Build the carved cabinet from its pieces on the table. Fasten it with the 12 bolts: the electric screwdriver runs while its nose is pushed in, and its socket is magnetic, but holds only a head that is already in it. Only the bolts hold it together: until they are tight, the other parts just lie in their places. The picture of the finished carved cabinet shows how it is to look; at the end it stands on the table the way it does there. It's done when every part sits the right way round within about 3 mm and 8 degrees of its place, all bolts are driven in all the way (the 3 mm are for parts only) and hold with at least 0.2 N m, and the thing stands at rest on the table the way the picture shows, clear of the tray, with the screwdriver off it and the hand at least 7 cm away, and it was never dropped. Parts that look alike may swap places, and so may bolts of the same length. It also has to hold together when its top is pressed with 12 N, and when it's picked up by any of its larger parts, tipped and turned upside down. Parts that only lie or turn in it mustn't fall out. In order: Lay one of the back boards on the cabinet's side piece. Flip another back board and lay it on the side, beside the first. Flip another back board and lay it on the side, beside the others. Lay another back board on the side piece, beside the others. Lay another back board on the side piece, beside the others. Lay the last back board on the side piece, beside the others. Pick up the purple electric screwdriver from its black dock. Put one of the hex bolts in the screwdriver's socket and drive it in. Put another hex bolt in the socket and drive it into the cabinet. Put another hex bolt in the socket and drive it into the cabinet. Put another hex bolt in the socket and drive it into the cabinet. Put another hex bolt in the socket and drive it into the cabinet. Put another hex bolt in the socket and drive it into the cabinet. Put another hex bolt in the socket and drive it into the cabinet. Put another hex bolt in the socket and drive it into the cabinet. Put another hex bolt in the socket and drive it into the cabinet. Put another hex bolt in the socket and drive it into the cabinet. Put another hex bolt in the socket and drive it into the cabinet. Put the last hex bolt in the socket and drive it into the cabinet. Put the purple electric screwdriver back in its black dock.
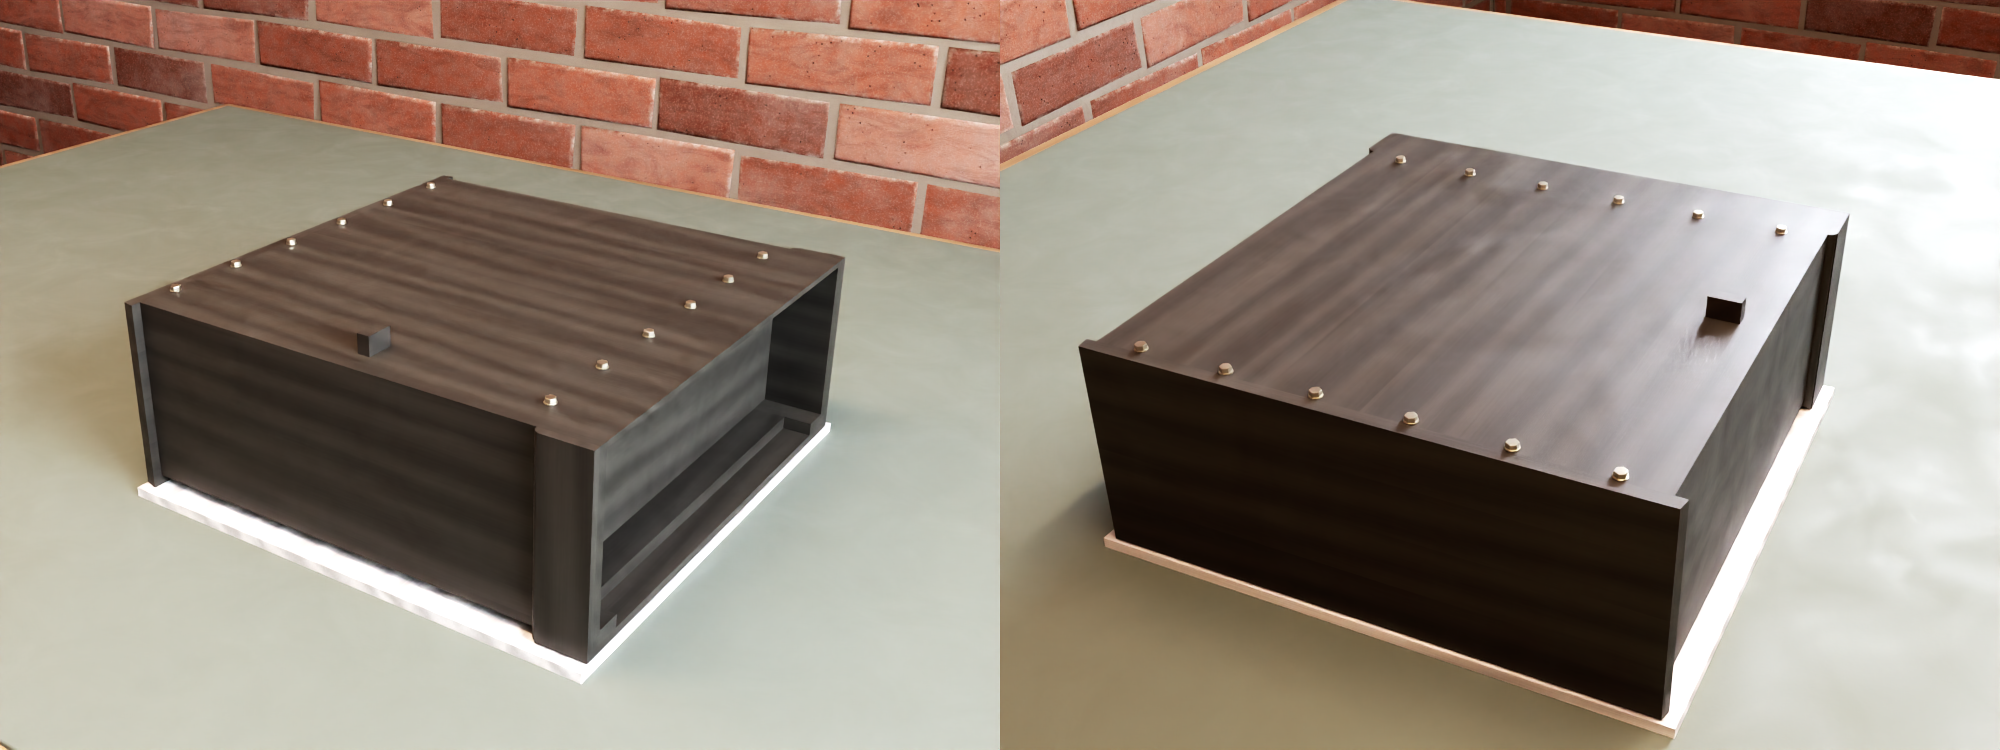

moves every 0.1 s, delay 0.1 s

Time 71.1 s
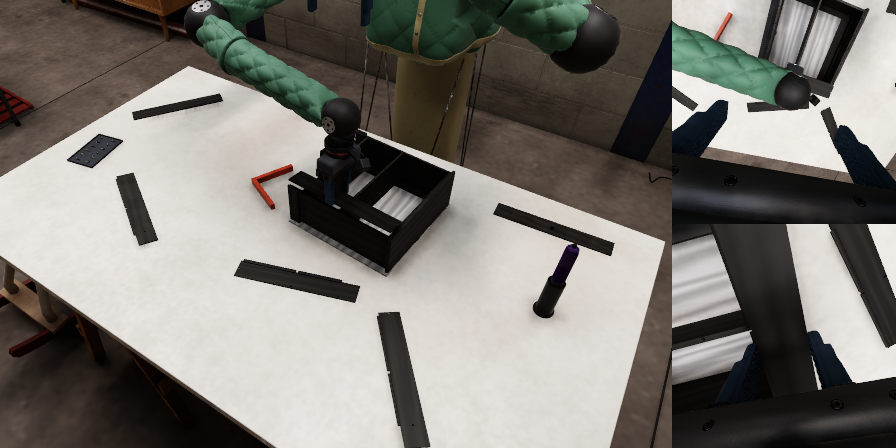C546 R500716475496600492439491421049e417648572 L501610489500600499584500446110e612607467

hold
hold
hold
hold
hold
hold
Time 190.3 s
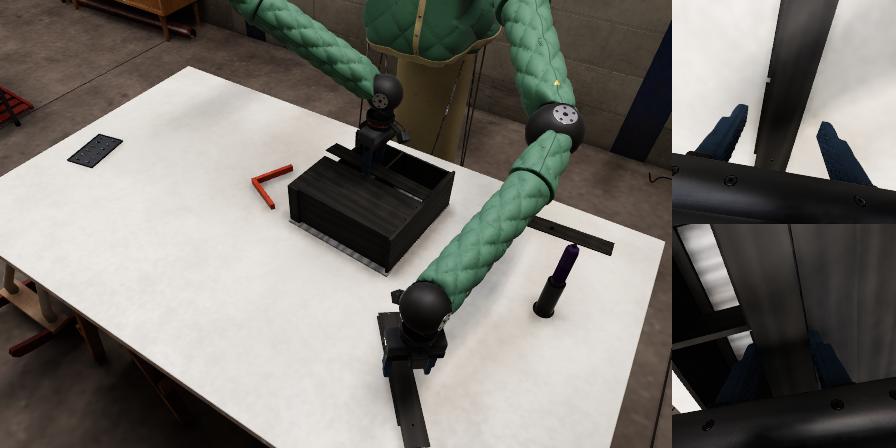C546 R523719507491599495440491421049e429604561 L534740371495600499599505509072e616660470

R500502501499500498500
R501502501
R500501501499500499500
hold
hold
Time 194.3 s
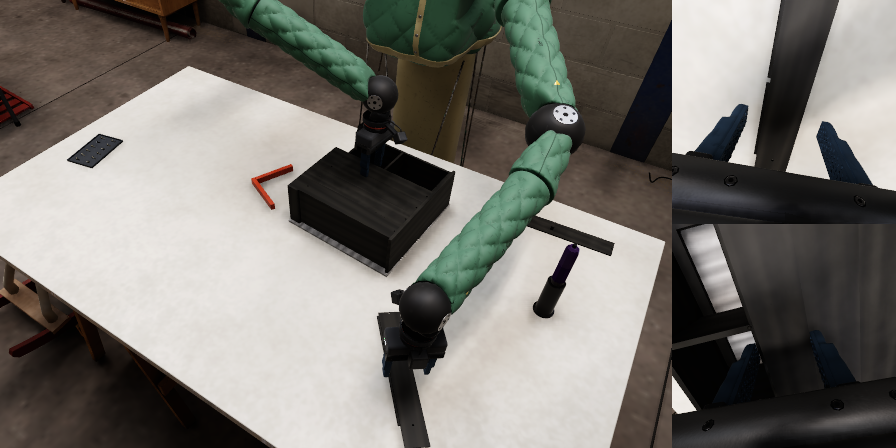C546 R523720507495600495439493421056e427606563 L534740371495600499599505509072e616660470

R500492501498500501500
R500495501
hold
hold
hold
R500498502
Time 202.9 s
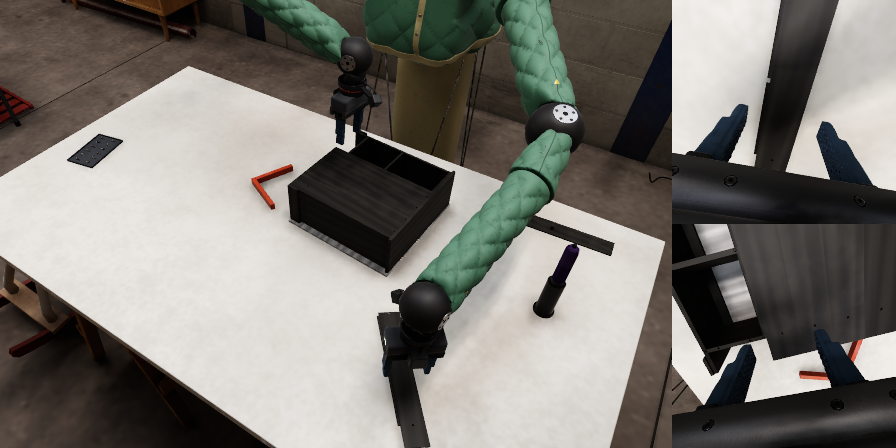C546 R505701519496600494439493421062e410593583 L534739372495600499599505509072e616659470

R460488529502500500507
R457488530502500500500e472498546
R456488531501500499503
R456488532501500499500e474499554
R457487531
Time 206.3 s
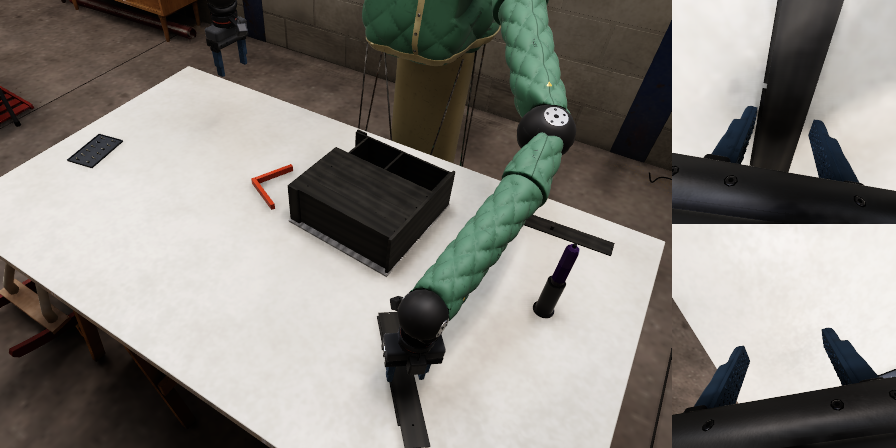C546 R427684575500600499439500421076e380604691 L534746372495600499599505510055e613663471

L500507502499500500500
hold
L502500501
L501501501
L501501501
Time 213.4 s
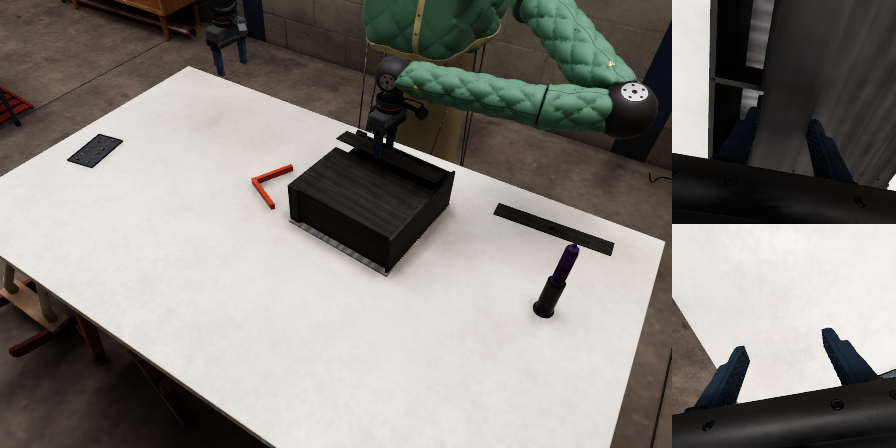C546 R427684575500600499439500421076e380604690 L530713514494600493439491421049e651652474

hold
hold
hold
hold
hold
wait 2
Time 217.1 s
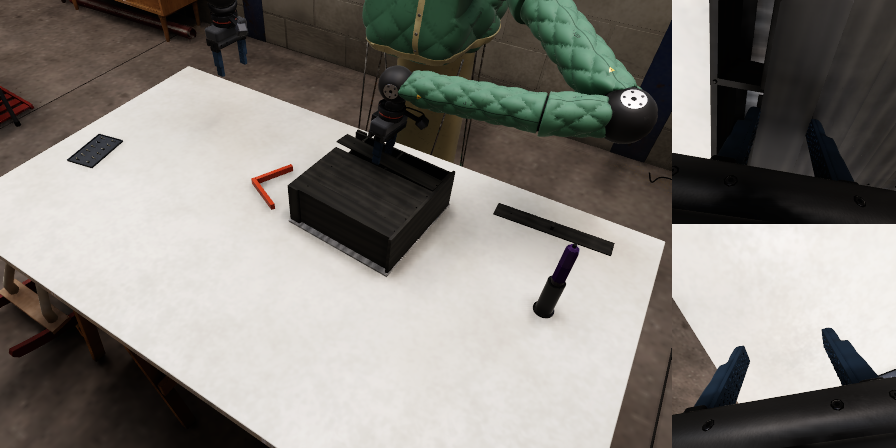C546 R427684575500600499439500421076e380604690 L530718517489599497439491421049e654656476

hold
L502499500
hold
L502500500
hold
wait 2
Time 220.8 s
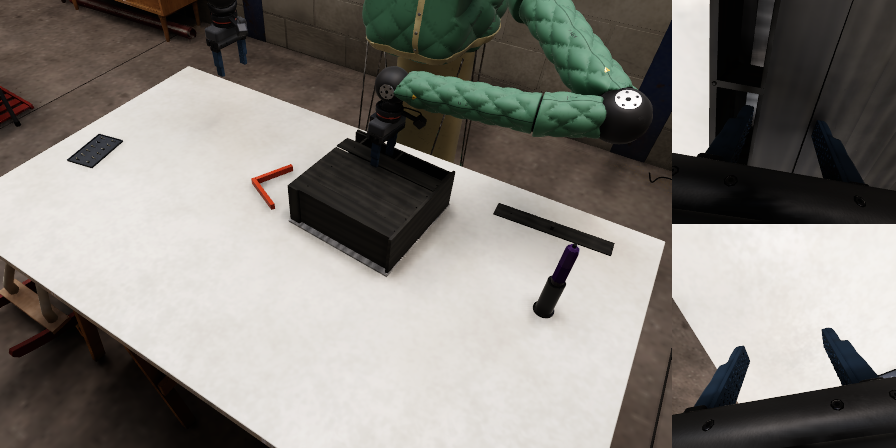C546 R427684575500600499439500421076e380604690 L530720517493600494439491422053e651655475

hold
L501499501500500500497
hold
L501499500
L501499500500500500497
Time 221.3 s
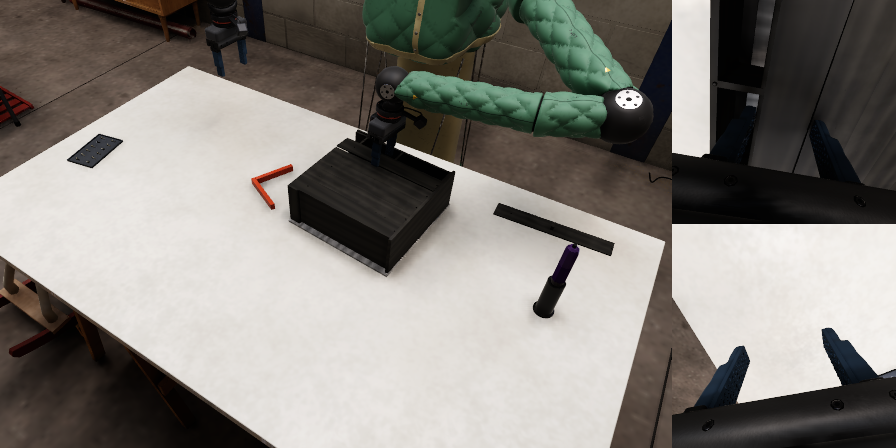C546 R427684575500600499439500421076e380604690 L531720517493600494439491422057e651655475

hold
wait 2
L501499500
L501499499
L500500498500500500503
L499500498
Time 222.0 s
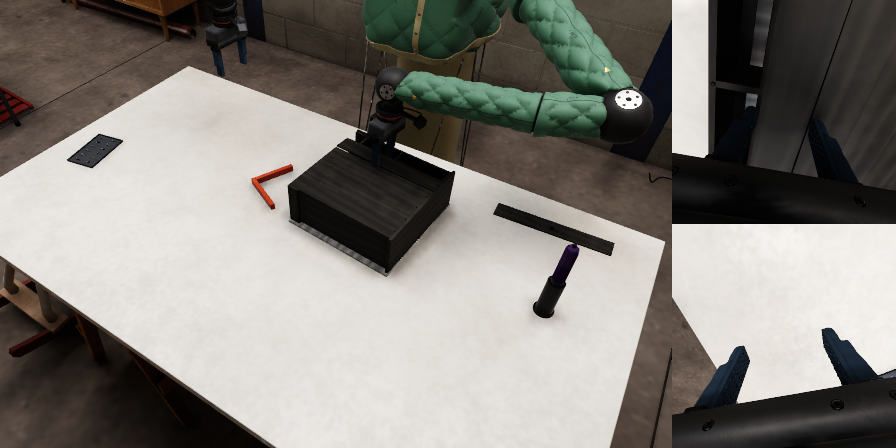C546 R427684575500600499439500421076e380604690 L530720516493600494439491422054e651655475

L499499499
L500498499500500501496
hold
L501499500500500500500
L502499502501500499506
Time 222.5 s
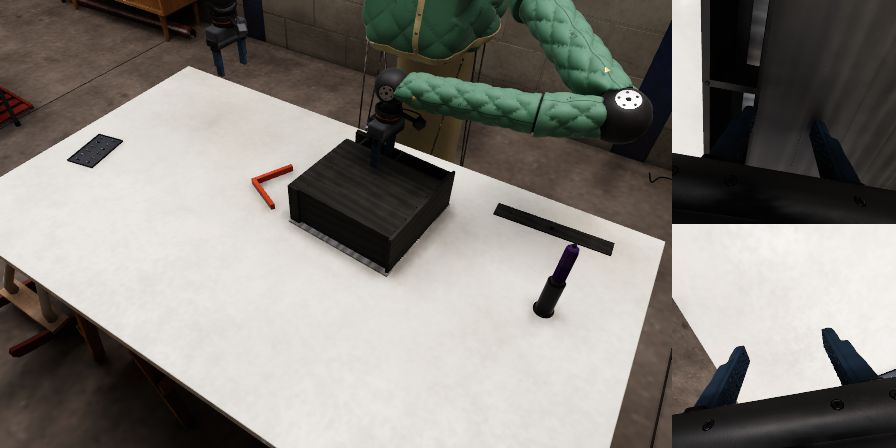C546 R427684575500600499439500421076e380604690 L530720516492600494439491422057e651655475

L503500503502500499500
L503499503
L503498503500500500506
L503494502
L502492501498500501500
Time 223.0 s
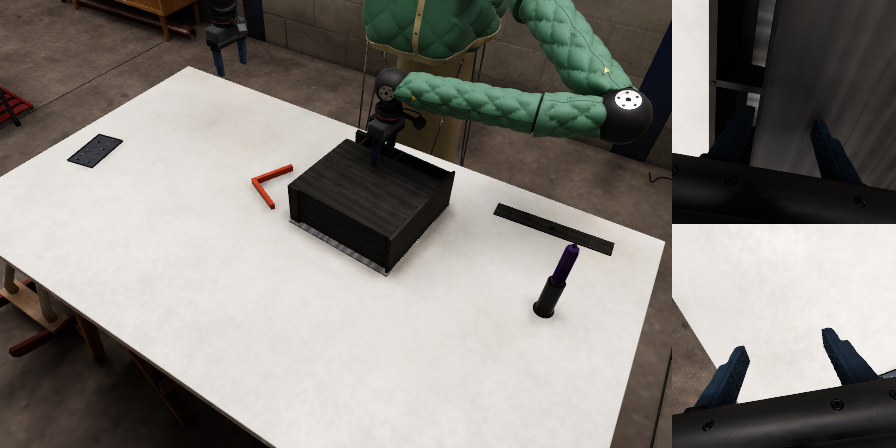C546 R427684575500600499439500421076e380604690 L530720517493600496439493421059e651656475

L501493501
L501497501
hold
hold
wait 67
L503493499
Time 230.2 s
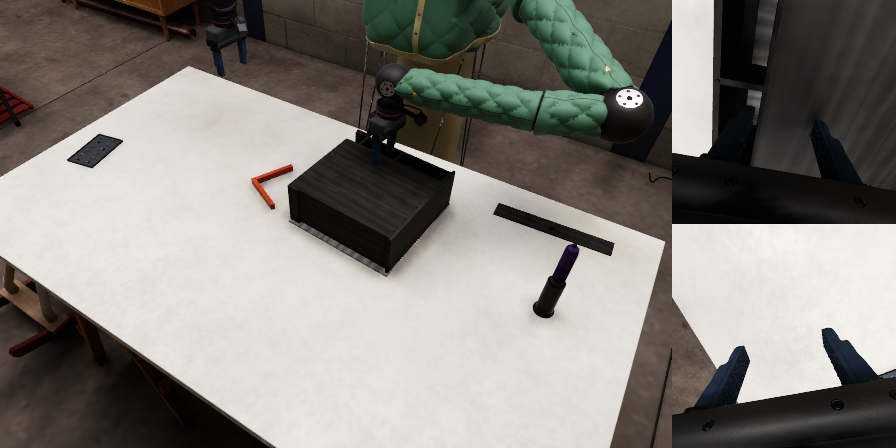C546 R427684575500600499439500421076e380604690 L531718517493600494439491422059e651655475

L505485496500501500500
L511479490500504500500
L519479484500508499496
L530481476500512499500
L539485471500516499496
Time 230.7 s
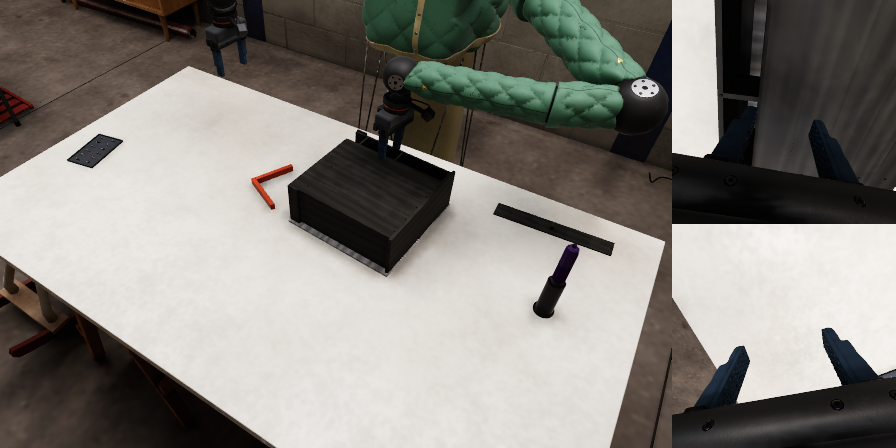C546 R427684575500600499439500421076e380604690 L536710512493600495433491426055e657650475

L544491470500518499500
L546498474499518498496e548483521
L548503476499517498500
L548504476500517498496
L549506477500518498500
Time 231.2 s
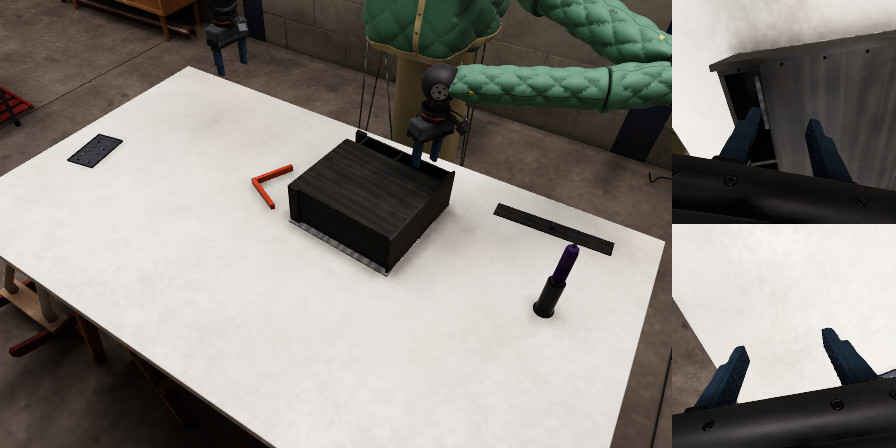C546 R427684575500600499439500421076e380604690 L558708497494600496413493450043e683640486

L548506480500518498496
L550506482500518498500
L549506483500518499496
L550508484500518499500
L551510486500517499496
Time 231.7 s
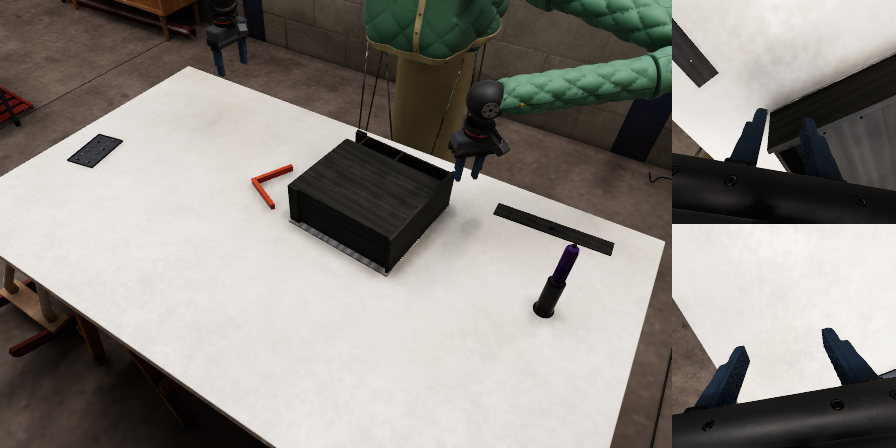C546 R427684575500600499439500421076e380604690 L583712487496600498402495480035e706634502

L550511489499517498500
L551512491499518498500
L551513493500518499500
L553513495500518499500
L552514498500517499500e522490532
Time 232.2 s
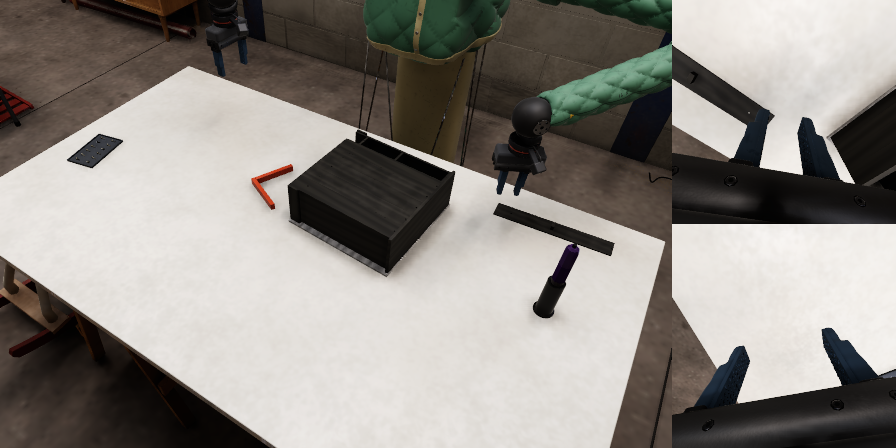C546 R427684575500600499439500421076e380604690 L609719481497600499401498511031e723627521

L552516498500518499503
L549518499501518499500
L546519500501517498500
L541521502500515499496e509495517
L533520504500513499500
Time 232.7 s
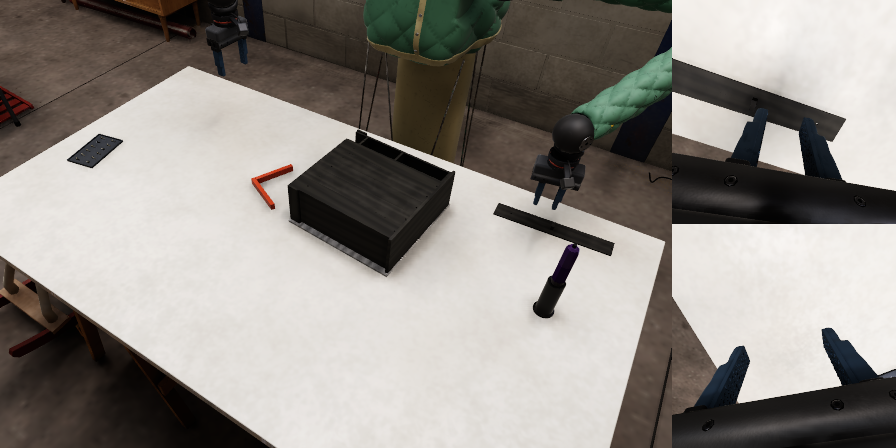C546 R427684575500600499439500421076e380605690 L634729480500600500409499541034e733621537

L525518506500509500500
L517518506
L509512504
L503504502
hold
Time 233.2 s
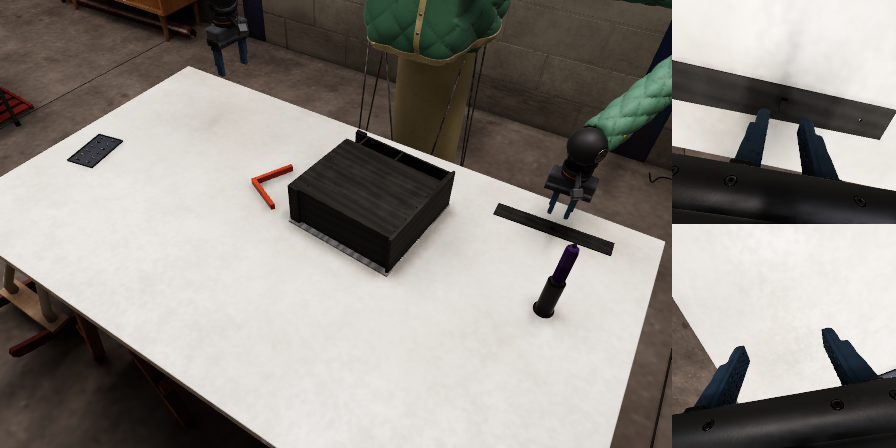C546 R427684575500600499439500421076e380604690 L644738482499600501414499551030e736619542

hold
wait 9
L499503502500501500496
L499513504
L500521504500500499496
L500521503
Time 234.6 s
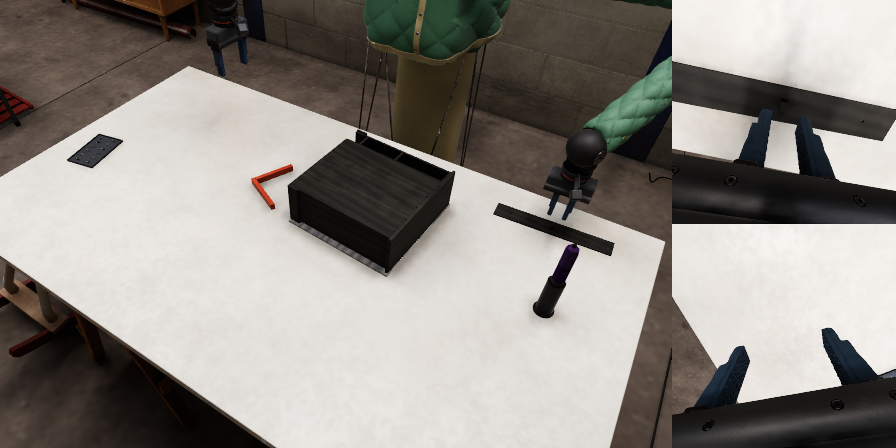C546 R427684575500600499439500421076e380604690 L644740482500600501414499551026e735619541

L500518503499499500496
L500514503
L500510502
L500505502
L501502501
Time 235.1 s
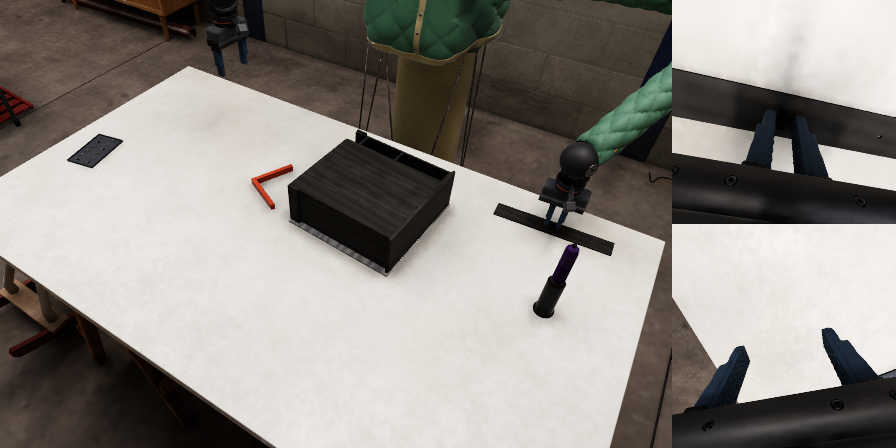C546 R427684575500600499439500421076e380604690 L644749483500600500414500550018e733622536

hold
L500499501
hold
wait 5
L500498501500500500482
hold
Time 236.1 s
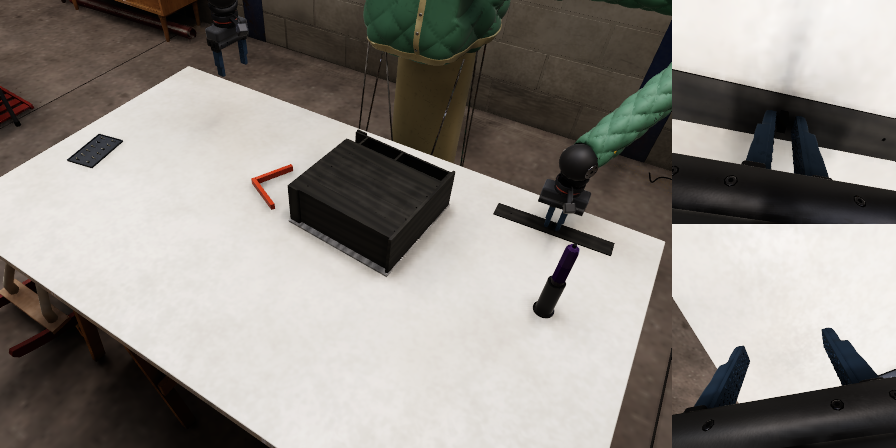C546 R427684575500600499439500421076e380604690 L644750483500600500414500550018e733622536

hold
hold
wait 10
L499496501
L497487500
L494477498
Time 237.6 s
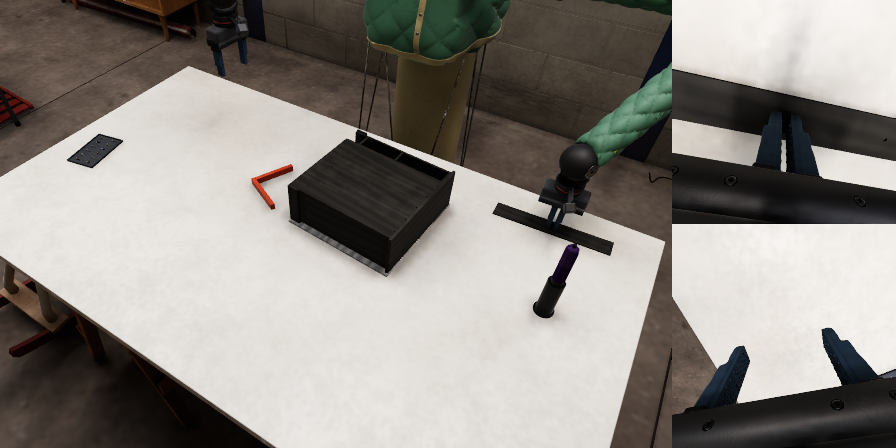C546 R427684575500600500439500421076e380604690 L644750483500600500414500550007e733622536

L488465497
L481458497
L473456497501501499500e497506494
L467458498501502499500
L461460499501502499500
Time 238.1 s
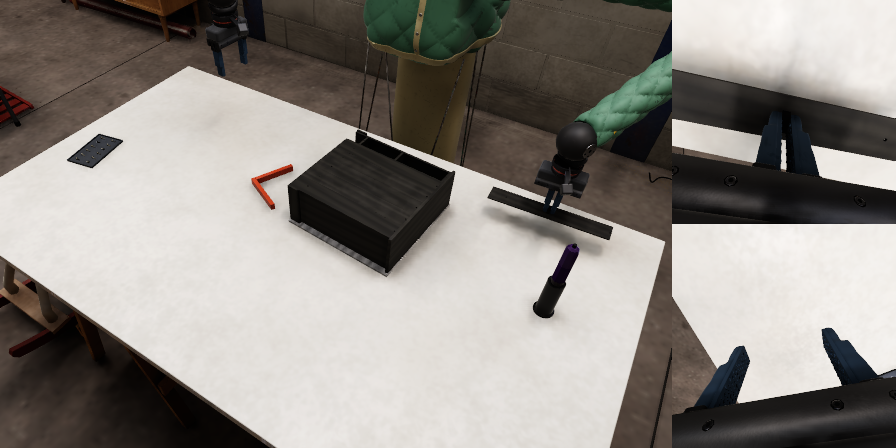C546 R427684575500600499439500421076e380604690 L635732481501600501414500551007e734620538

L459462501501502499500
L457467503501502499500
L455470506501502500500
L452471509502502500500
L452472512502502499500e472510461
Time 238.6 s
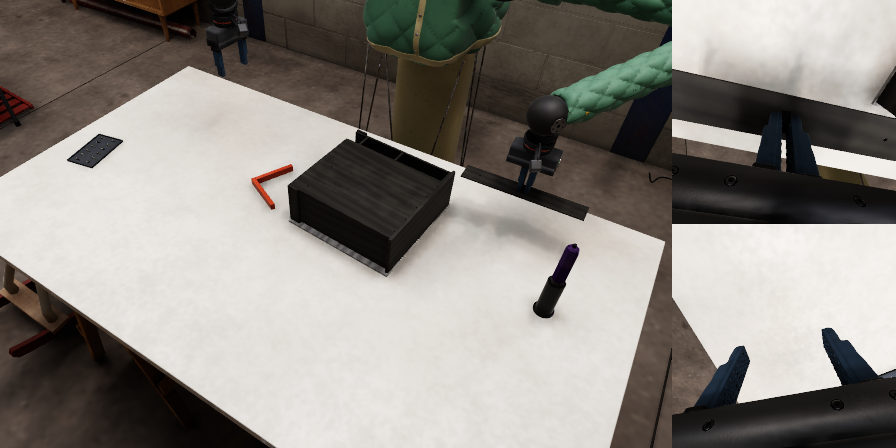C546 R427684575500600500439500421076e380605690 L614715482502600502416500554007e727625527

L451474515501502499500
L451478517501502499500
L451483520501502500500e462513458
L450485521501502500500
L448486523501502500500
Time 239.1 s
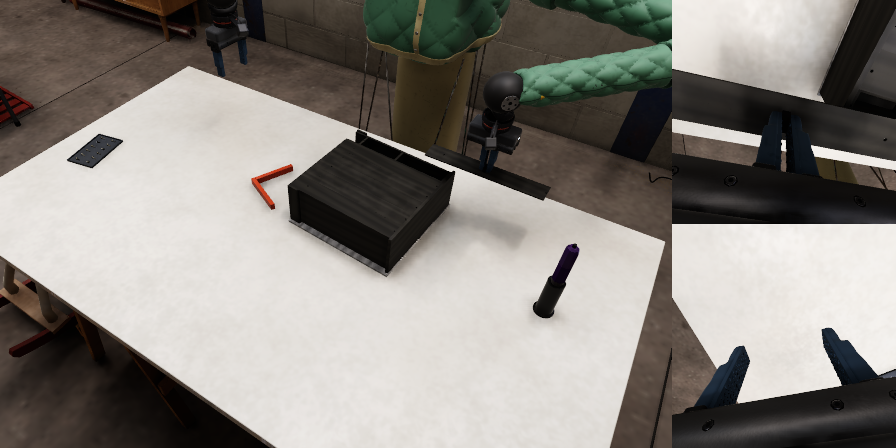C546 R427684575500600500439500421076e380604690 L590705490503600505417500556007e713631509

L447488524501503499500
L451495526502502499500
L451497529501502499500
L453500532501502500500
L455505534501502500500e443514469
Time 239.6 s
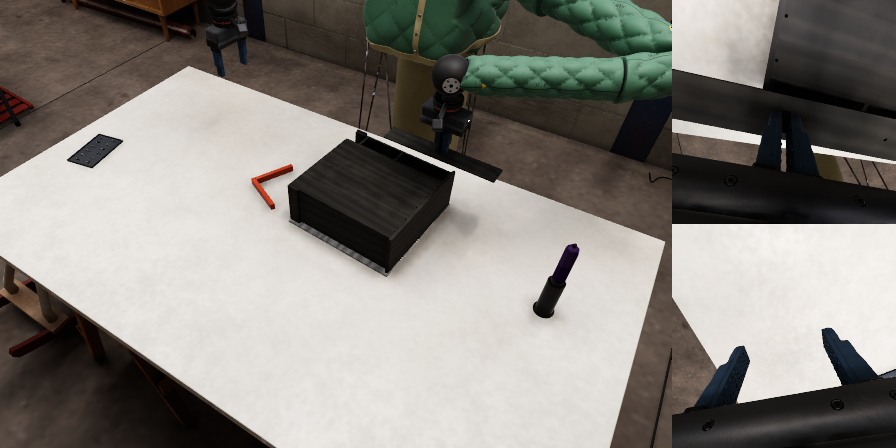C546 R427684575500600500439500421076e380605690 L563701503505600506420501560007e688637489

L457511535
L461516535501501500500
L469524532
L477526526e463521488
L488525519
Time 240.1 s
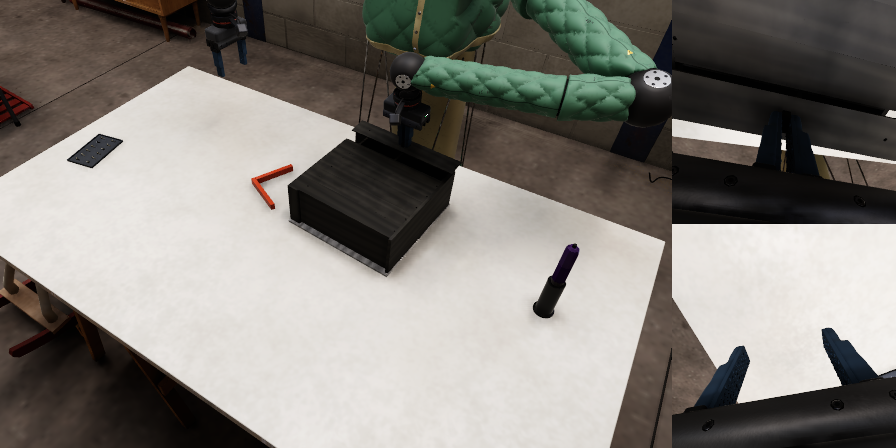C546 R427684575500600499439500421076e380603690 L544709520506600508421500561007e662646476

L495519511
L500509505
hold
hold
hold
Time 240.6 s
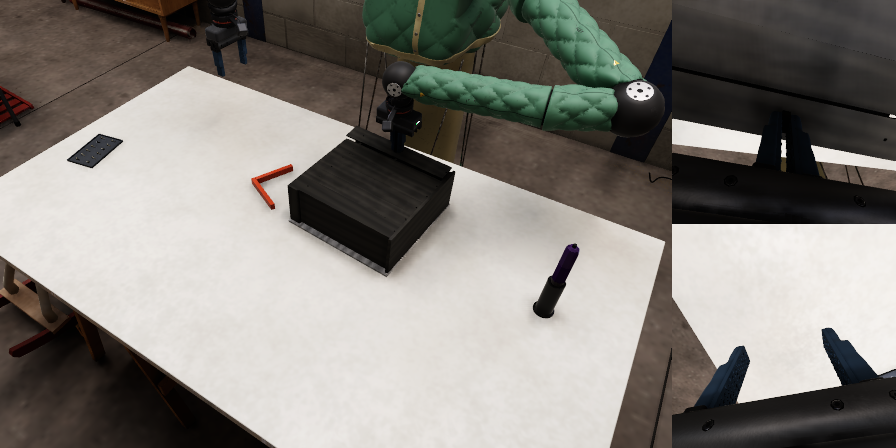C546 R427684575500600499439500421076e380604690 L541716524506600508421500561007e655651475

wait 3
L501499501
hold
L502500501
L503503501
L503505502
L502506502
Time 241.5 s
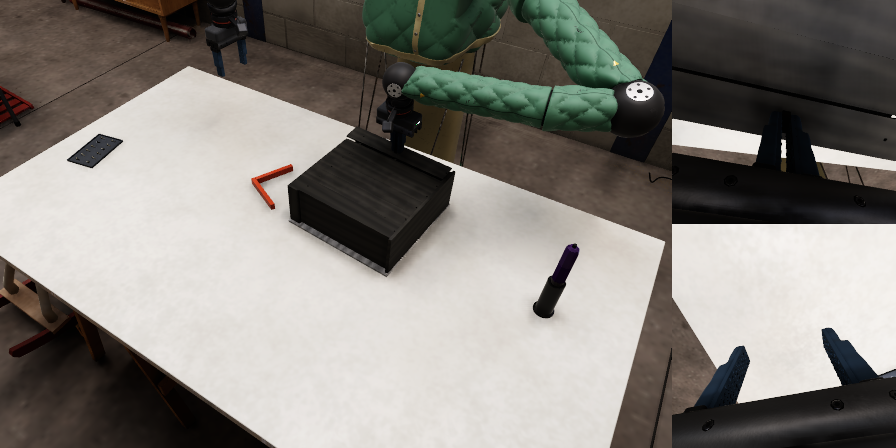C546 R427684575500600499439500421076e380604690 L541717524506600508421500561007e655651475

L501504502
L501503501
L501502501
hold
L501501500
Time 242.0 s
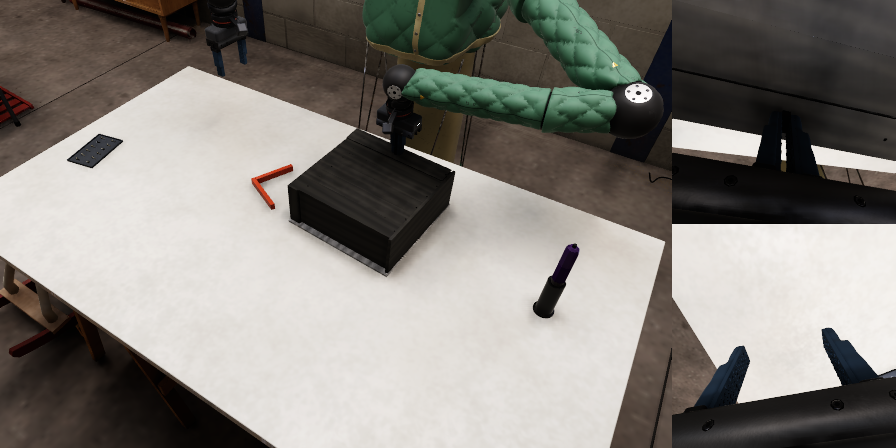C546 R427684575500600499439500421076e380604690 L542719524505600507421500561007e655652475

L501500500
L500500499
L500500498
L501500498
L502500498
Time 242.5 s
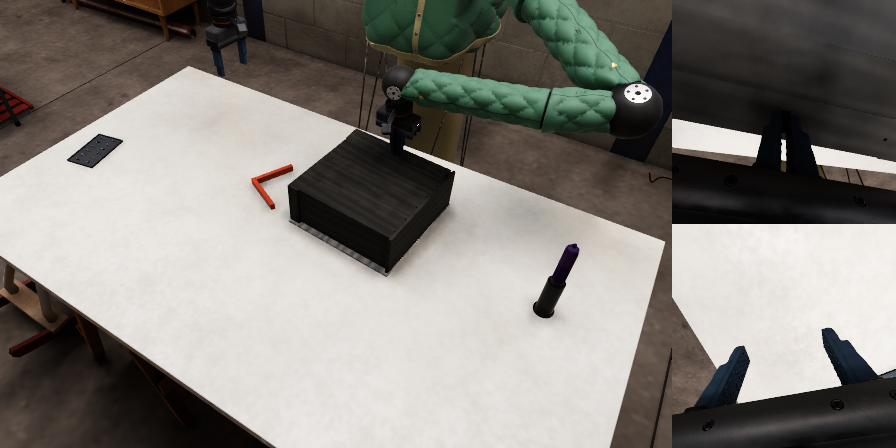C546 R427684575500600499439500421076e380604690 L541719524506600508421500561007e655652475

hold
L503501498
L503501498499500501500
L503501498498500501500
L502500498497500502500
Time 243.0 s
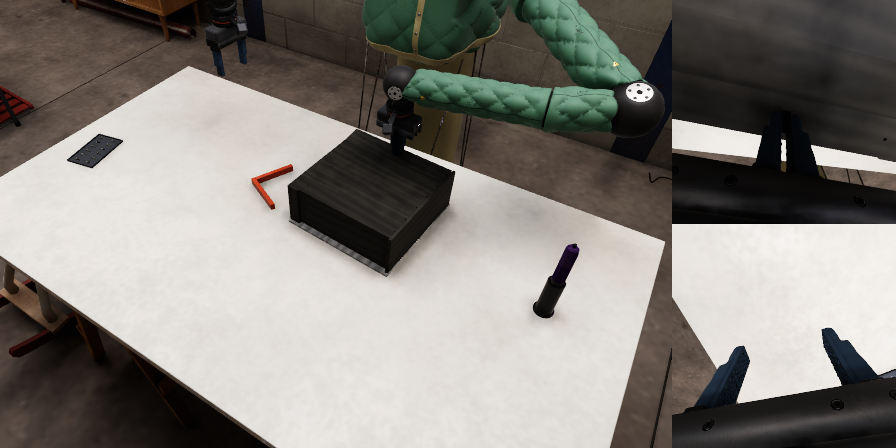C546 R427684575500600499439500421076e380604690 L542719524505600507421499561007e656652475

L502501499497500502500
L502501499497500502500
L502500499497500502500
L502500500497500502500
hold
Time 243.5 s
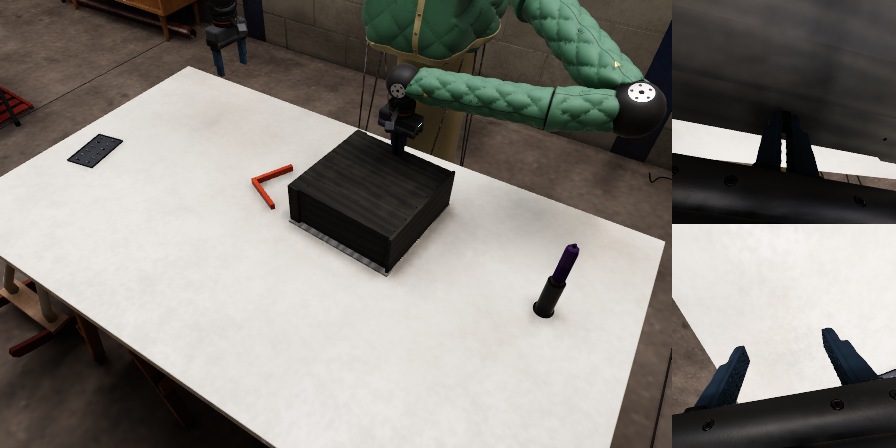C546 R427684575500600499439500421076e380604690 L542719523501600503421499561007e657652476

L502500500498500501500
L501501500
L501501501
hold
hold
hold
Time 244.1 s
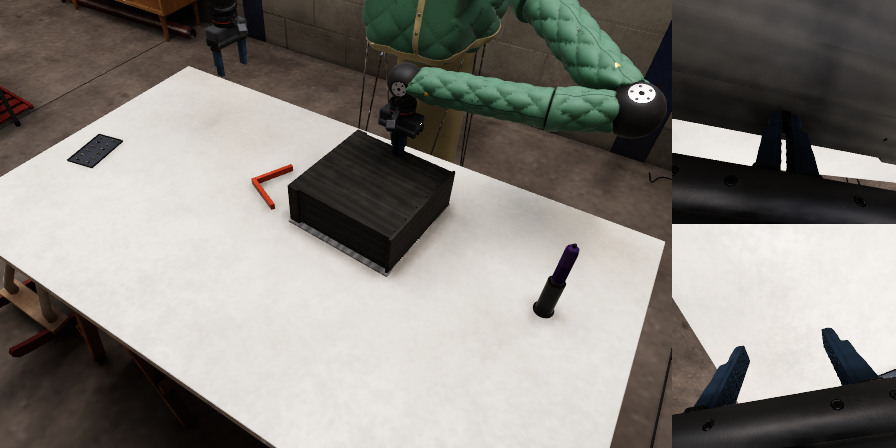C546 R427684575500600499439500421076e380604690 L542719524500600501421500561007e658653476

hold
L502500500500500500515
L501499501500500500513
L501498501500500500514
hold
hold
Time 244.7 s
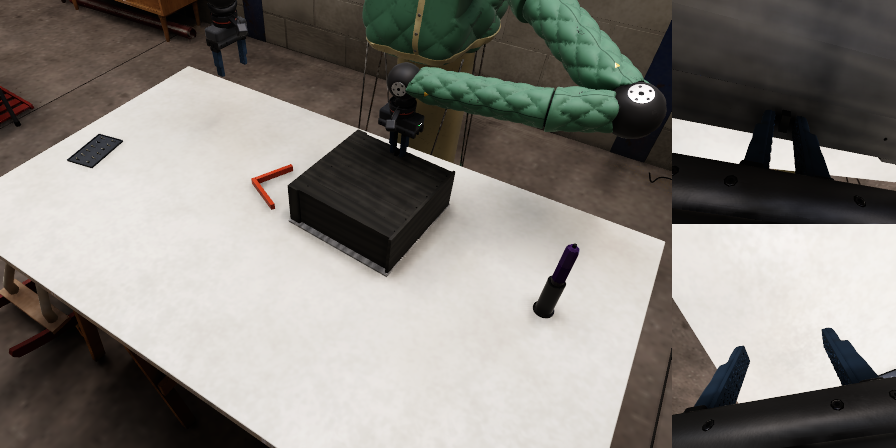C546 R427684575500600499439500421076e380604690 L542719524500600501421500561020e657653476

hold
hold
hold
L501498500500500500504
L501497500
L501495500
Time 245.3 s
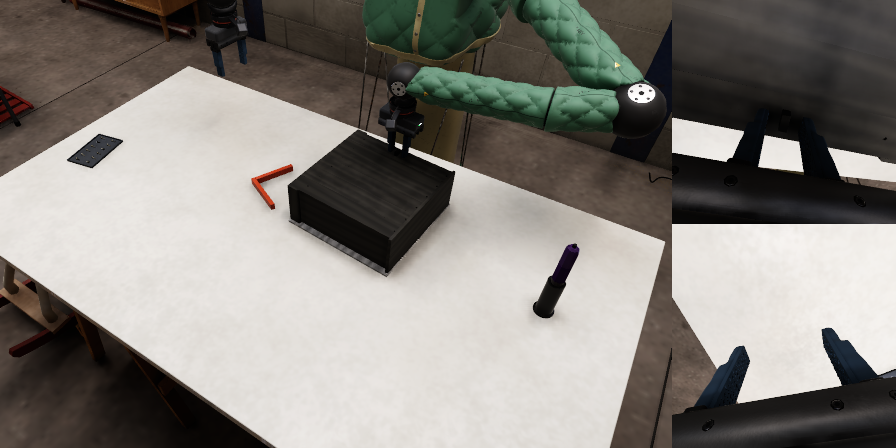C546 R427684575500600499439500421076e380604690 L542719524500600501421500561032e657653476

L501492500
L501488500
L501487501
L500488501
hold
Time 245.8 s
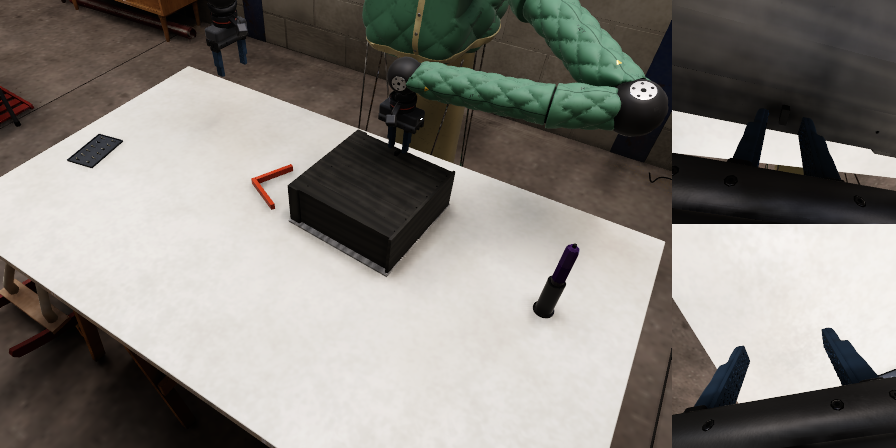C546 R427684575500600499439500421076e380604690 L542715524500600501421500561032e657651476

hold
L501499500
hold
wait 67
R499499500 L502496500
R490500500 L504488497
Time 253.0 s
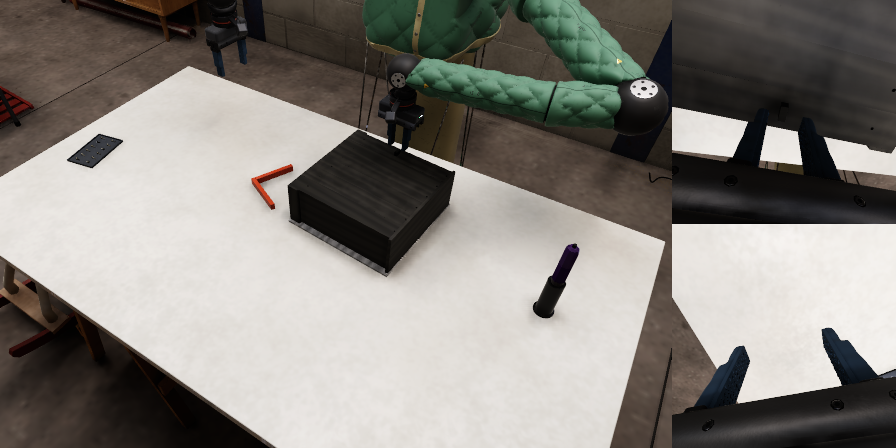C546 R427684575500600499439500421076e380604690 L541713524501600501421500561032e657650475

R479502499500501500503 L507479493500498501500
R469506498500502500500 L512473486500493501500
R462510497500506500493 L519471478500487500503
R461512496500515499500 L525474469500483500500
R462514495500523498484e499504499 L529476462500481500503
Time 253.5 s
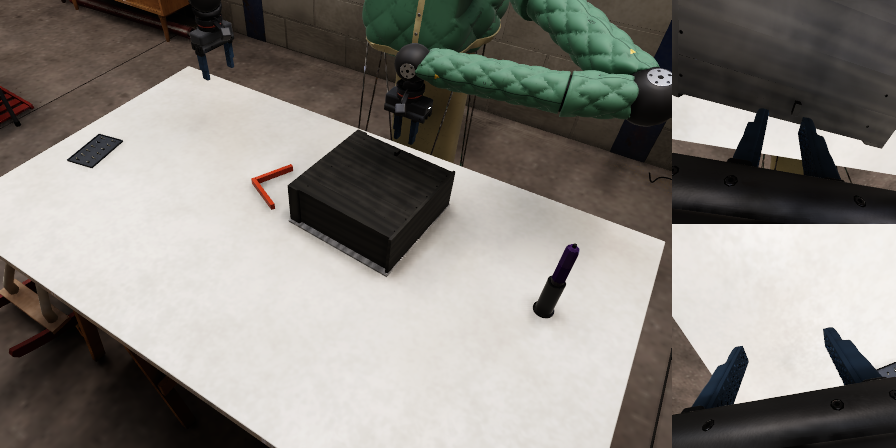C546 R415687574501600499436500423078e380607694 L545704518500600501416499554036e665644477

R464514494499527498500 L533480458500480500500e542482519
R466513495499528498494e499503495 L533482456500480499503
R466513497500529498500 L534484456500479499500
R466512497500529498493 L534485457499480500503
R465514497500529498500 L536489459499480500500
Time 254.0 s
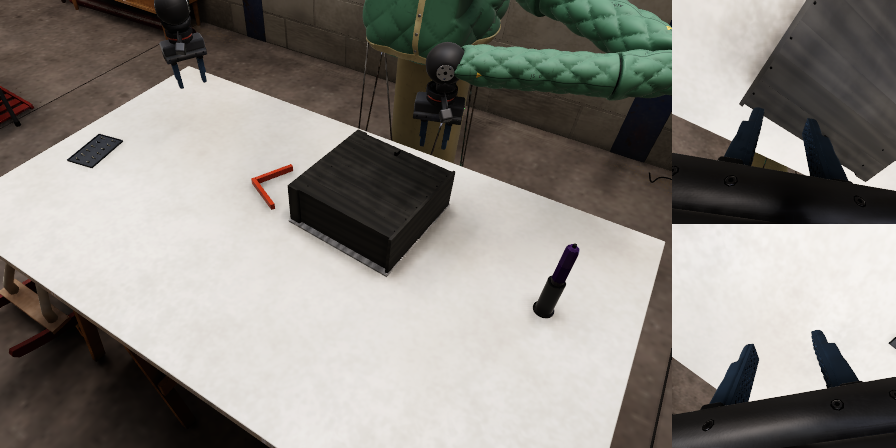C546 R398694572505600498411503455056e380610696 L559694499500600501403500525042e687635487

R464512496500529498494 L537488458500480500503
R464513497501529498500e497500488 L536489457500480500500
R463514497501529498493 L535489454500479500503
R464514497501528497500 L532491456499480500500
R463516498501528497494e497513488 L532493456499479500503
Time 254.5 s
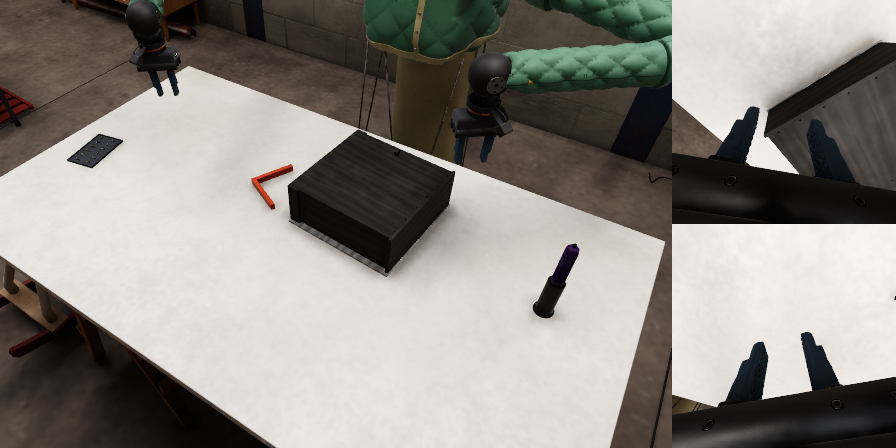C546 R377702570508600496401508509036e380612694 L578688474499600501401499486051e703630499

R465515498501528497500 L533494456499480499500
R466515499502529497493 L535495455500480499500
R466513497502529497500 L536495455500480500500
R467513496502528497494 L535496456499480500500
R466513495502528497500 L534497457499480500500
